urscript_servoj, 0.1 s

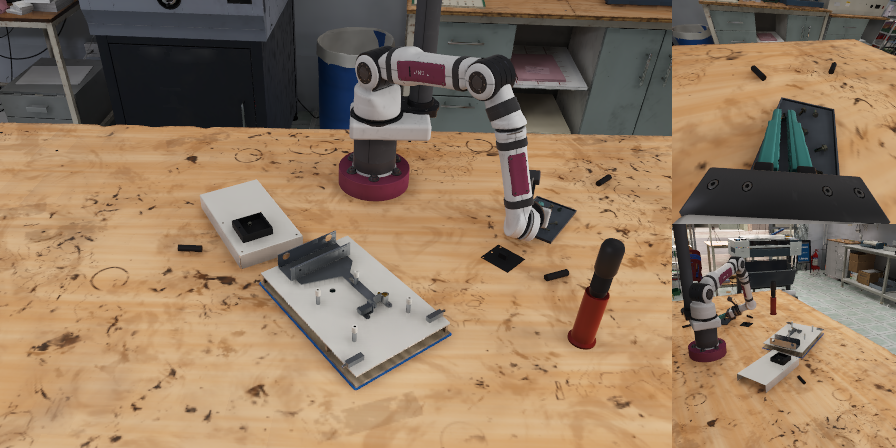R joints -41 70 90 32 91 -8, 109 364 18, -84 37 -40, 40 91 -1, 8. Camera 1276 -46 815, -80 -3 -60, -4 100 0
servoj([-0.7180, 1.2141, 1.5745, 0.5579, 1.5893, -0.1375])
rq_move(229)

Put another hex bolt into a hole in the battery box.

servoj([-0.7106, 1.1598, 1.6103, 0.5563, 1.5869, -0.1395])
rq_move(237)
